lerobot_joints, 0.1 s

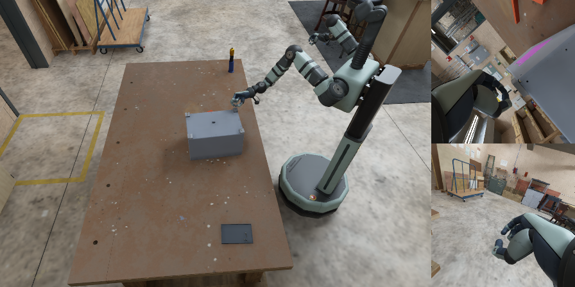R joints 121 5 -67 106 -65 35 32, 523 -480 237, 52 27 -81, 68 -71 20, 5, tips 14 26 91, 15 52 92, 5 36 62, -8 34 55. L joints 118 -10 -9 102 63 10 -11, 503 456 221, -26 94 -23, -96 -26 1, 0, tips 15 -34 90, 16 -44 91, 6 -36 58, -9 -34 52. Torso joints 711. Base. Camera -206 1443 1251, 44 -50 -75, -76 -66 0
{"right_j1.pos": 120.7, "right_j2.pos": 5.5, "right_j3.pos": -66.9, "right_j4.pos": 105.7, "right_j5.pos": -65.1, "right_j6.pos": 35.4, "right_j7.pos": 31.8, "right_grip.pos": 7, "right_thumb_x.pos": 14.5, "right_thumb_y.pos": 26.3, "right_thumb_z.pos": 90.6, "right_index_x.pos": 15.1, "right_index_y.pos": 52.3, "right_index_z.pos": 91.7, "right_middle_x.pos": 5.4, "right_middle_y.pos": 36.2, "right_middle_z.pos": 62.4, "right_ring_x.pos": -8.2, "right_ring_y.pos": 33.7, "right_ring_z.pos": 55.3, "left_j1.pos": 117.8, "left_j2.pos": -10.1, "left_j3.pos": -8.5, "left_j4.pos": 101.6, "left_j5.pos": 62.7, "left_j6.pos": 10.3, "left_j7.pos": -10.7, "left_grip.pos": 0, "left_thumb_x.pos": 14.7, "left_thumb_y.pos": -33.7, "left_thumb_z.pos": 90.2, "left_index_x.pos": 15.9, "left_index_y.pos": -44.1, "left_index_z.pos": 91.2, "left_middle_x.pos": 5.6, "left_middle_y.pos": -36.2, "left_middle_z.pos": 58.4, "left_ring_x.pos": -8.7, "left_ring_y.pos": -34.1, "left_ring_z.pos": 52.2, "t1.pos": 711.2, "forward.pos": 0.0, "left.pos": 0.0, "turn_left.pos": 0.0}

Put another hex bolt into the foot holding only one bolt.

{"right_j1.pos": 120.7, "right_j2.pos": 5.5, "right_j3.pos": -66.9, "right_j4.pos": 105.7, "right_j5.pos": -65.1, "right_j6.pos": 35.4, "right_j7.pos": 31.8, "right_grip.pos": 6, "right_thumb_x.pos": 14.6, "right_thumb_y.pos": 26.8, "right_thumb_z.pos": 90.6, "right_index_x.pos": 15.1, "right_index_y.pos": 52.4, "right_index_z.pos": 91.6, "right_middle_x.pos": 5.4, "right_middle_y.pos": 36.2, "right_middle_z.pos": 62.5, "right_ring_x.pos": -8.2, "right_ring_y.pos": 33.6, "right_ring_z.pos": 54.6, "left_j1.pos": 116.4, "left_j2.pos": -10.8, "left_j3.pos": -8.7, "left_j4.pos": 101.1, "left_j5.pos": 63.7, "left_j6.pos": 10.0, "left_j7.pos": -10.2, "left_grip.pos": 0, "left_thumb_x.pos": 14.7, "left_thumb_y.pos": -34.8, "left_thumb_z.pos": 89.8, "left_index_x.pos": 15.9, "left_index_y.pos": -43.1, "left_index_z.pos": 90.3, "left_middle_x.pos": 5.6, "left_middle_y.pos": -36.2, "left_middle_z.pos": 58.5, "left_ring_x.pos": -8.7, "left_ring_y.pos": -34.1, "left_ring_z.pos": 51.8, "t1.pos": 711.2, "forward.pos": 0.0, "left.pos": -0.1, "turn_left.pos": 0.0}
